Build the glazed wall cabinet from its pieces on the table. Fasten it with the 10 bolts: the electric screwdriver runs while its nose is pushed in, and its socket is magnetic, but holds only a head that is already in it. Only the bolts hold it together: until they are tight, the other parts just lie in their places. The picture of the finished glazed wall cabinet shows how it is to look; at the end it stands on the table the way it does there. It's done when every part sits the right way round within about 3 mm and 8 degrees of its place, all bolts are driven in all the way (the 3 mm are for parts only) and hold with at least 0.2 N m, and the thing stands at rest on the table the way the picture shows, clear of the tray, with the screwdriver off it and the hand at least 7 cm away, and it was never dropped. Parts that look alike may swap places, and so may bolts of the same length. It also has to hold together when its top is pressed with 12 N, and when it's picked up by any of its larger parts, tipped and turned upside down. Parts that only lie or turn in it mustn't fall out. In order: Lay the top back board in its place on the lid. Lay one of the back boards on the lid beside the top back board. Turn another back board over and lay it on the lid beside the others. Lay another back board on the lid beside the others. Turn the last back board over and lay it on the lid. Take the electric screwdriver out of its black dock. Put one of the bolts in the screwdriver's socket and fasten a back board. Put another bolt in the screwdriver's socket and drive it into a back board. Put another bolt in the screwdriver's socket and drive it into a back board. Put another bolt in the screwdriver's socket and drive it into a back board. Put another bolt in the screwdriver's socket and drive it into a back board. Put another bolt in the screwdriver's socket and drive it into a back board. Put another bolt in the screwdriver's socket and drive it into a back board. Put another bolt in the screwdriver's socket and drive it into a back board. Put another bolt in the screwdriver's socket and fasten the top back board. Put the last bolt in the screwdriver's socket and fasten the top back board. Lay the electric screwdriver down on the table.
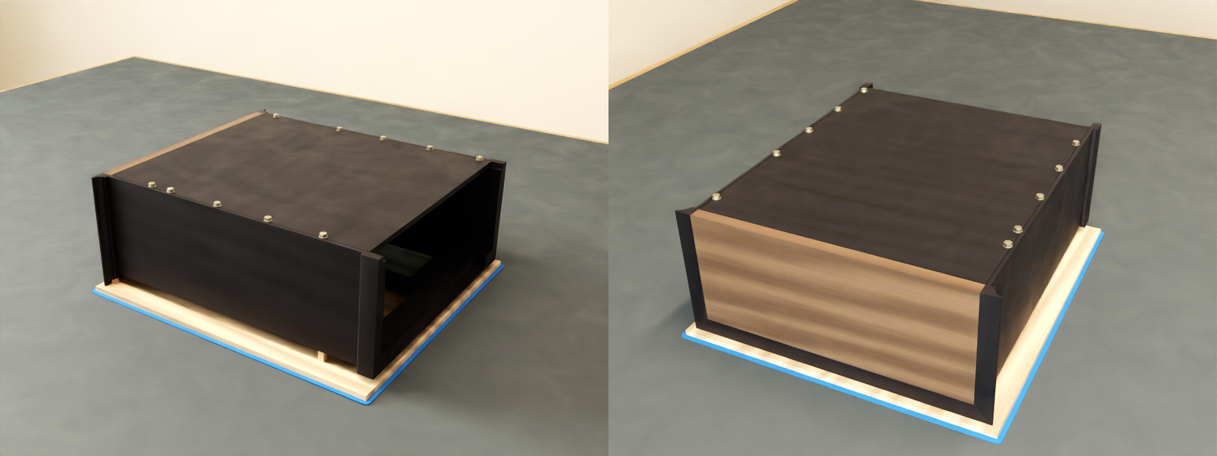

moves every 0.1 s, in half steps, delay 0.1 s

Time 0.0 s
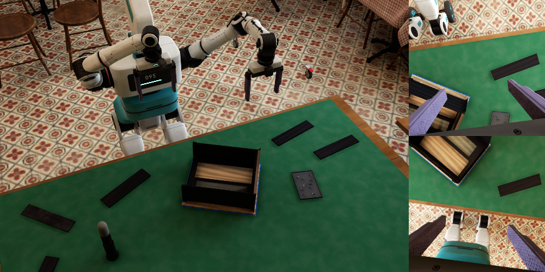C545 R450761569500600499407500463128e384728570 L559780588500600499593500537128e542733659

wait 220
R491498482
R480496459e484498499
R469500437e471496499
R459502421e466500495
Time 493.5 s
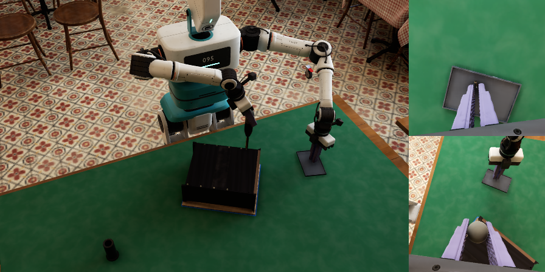C545 R545780548539591515537500407033e447701535 L620848555497600498551500414009e624750625

hold
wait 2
L500502500500500500491
hold
hold
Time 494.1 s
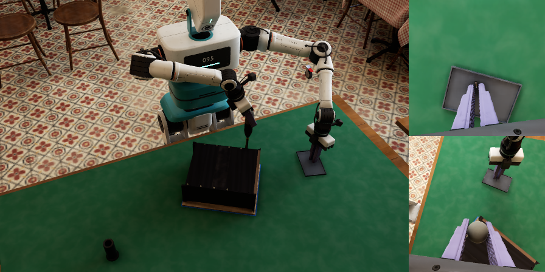C545 R545781548539591515537500407033e447701535 L620849555497600498551500414009e624751625

hold
hold
hold
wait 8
R500500500 L500494500500502500500
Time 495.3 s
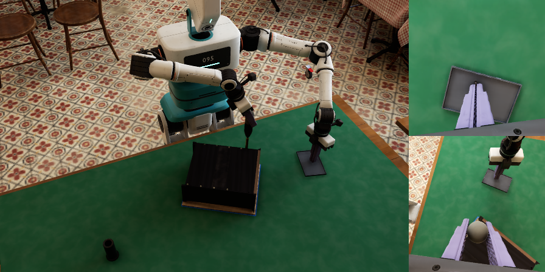C545 R545781548539591515537500407033e447701535 L620849555497600498551500414001e624751625

R500504500 L498472499499504502500
R500506500 L493448496498514506500
R499506502 L481440494497538514500
R500510500 L472440490495560521500
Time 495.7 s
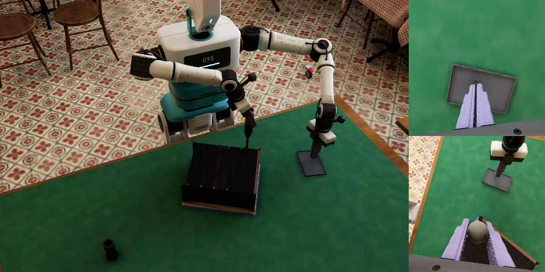C545 R545781548539591515537500407033e447702535 L618841554493600498543501410001e624749627

R501510498 L470442490490568524500
R501510498 L467442491485568525500
R503508499 L465442490483568524500
R503508499 L461444489482568523500
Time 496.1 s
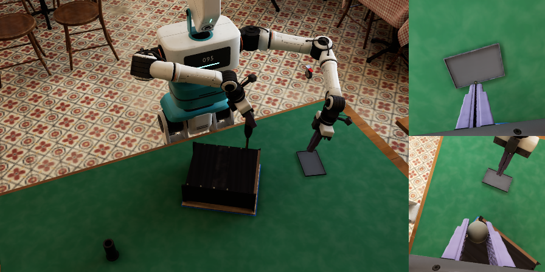C545 R546782548538591515537500407033e447702534 L611828553475597497493495400001e625747628

R502508501 L458452488477566524500
R499508502 L453460488473564525500
R497508501 L451470488469564523500e497502490
R496508499e493504496 L448476485467562523500
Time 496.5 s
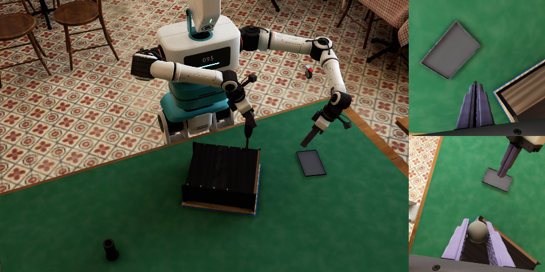C545 R546782548538591515537500407033e448702535 L601817550456590497448473419001e625747627

R497508495 L441486482464560524500e495514484
R501508496 L437492481462558525500
R504508501 L434492477458556524500
L431496479454554523500
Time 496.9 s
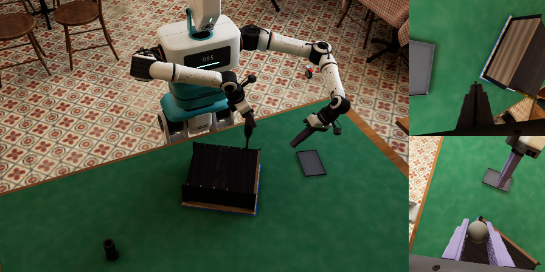C545 R546782548538591516537500407033e447702534 L588814547439580498427444461001e623750623

R501508503 L431496479452552524500
R497508501 L431494479450550523500
R498508499 L433492479448546522500
L435492480445544524500
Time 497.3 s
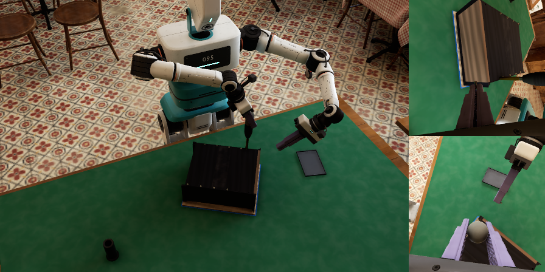C545 R545783548538591515537499407033e448702534 L572813542425567497434426514001e621757619

L436494478444542523500
R500508500 L436494478442538522500
L435494480439536524500
R500508500 L435494480437534523500
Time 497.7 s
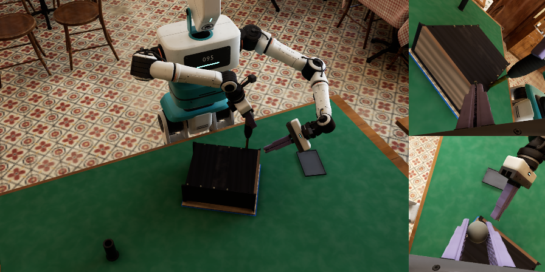C545 R545783548538591515537500407033e447702534 L558812537414551497459434563001e617765614

L435494480437530523500
L437494481437526523500
R500508500 L439492481435522522500e472540482
L443492481440518522500
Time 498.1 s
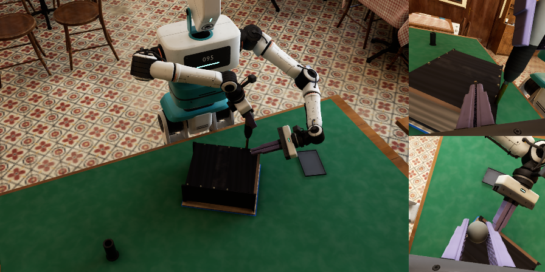C545 R545783548538591515537500407033e447702534 L544810533406533497486469594001e611775609

R500508500 L455496483452512517500
L470498488466508512500
L487498495484502505500
hold
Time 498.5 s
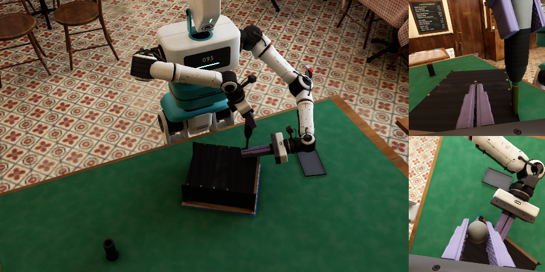C545 R545783548538591515537500407033e447702534 L535809530402521497496500600001e604782606

R500508500
L501502498
R500510500
hold
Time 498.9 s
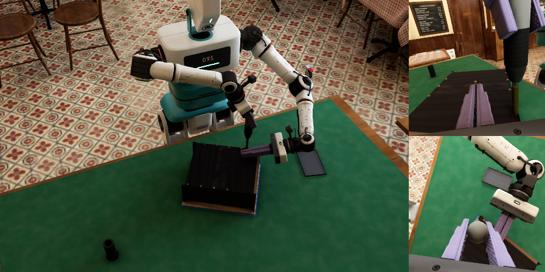C545 R545783548538591515538500407033e447702534 L535809530402521496496500600001e604782606

hold
hold
L500500500500502500500
hold
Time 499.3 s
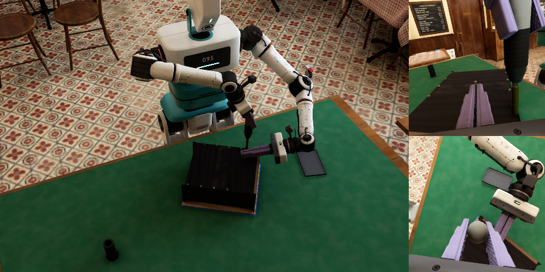C545 R545783548538591515537500407033e447702534 L535809530402521496496500600001e604782606

hold
hold
R500502500
R500498500
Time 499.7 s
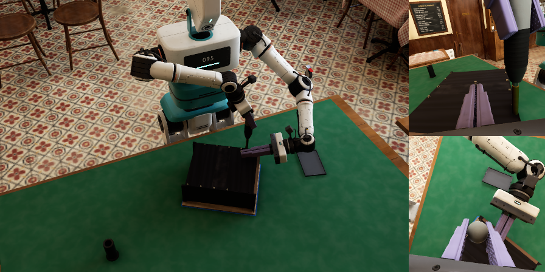C545 R545783548538591515537500407033e447702534 L535809530402521497497500600001e604782606

R500500500
hold
hold
hold
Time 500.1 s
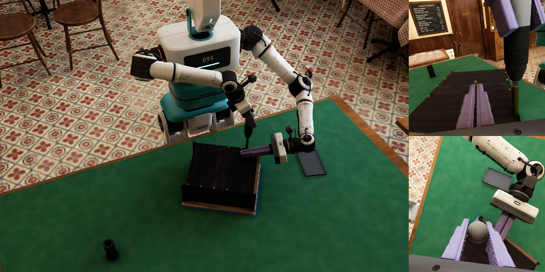C545 R545782548538591515537500407033e447702534 L535809530402521497497500600001e604782606

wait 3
R502498501
R501490503
R500472500
R499450496501500498500
R492444480
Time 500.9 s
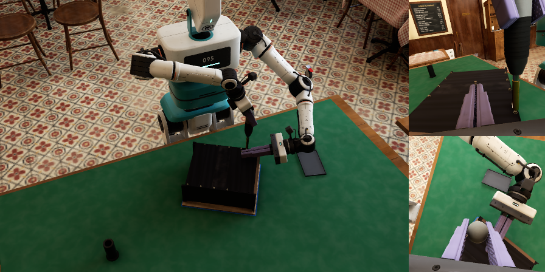C545 R546779548539591515537499407033e447701535 L535809530402521497497500600001e604782606

R484446465
R478444452
R476442447
R478448452
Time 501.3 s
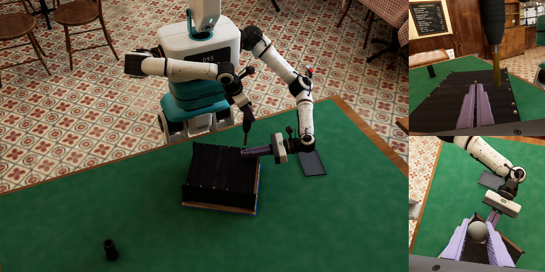C545 R542766540539591515538500407033e442700535 L535809530402521497497500600001e604782606

R483460463
R490478473
R495498484
R498506493
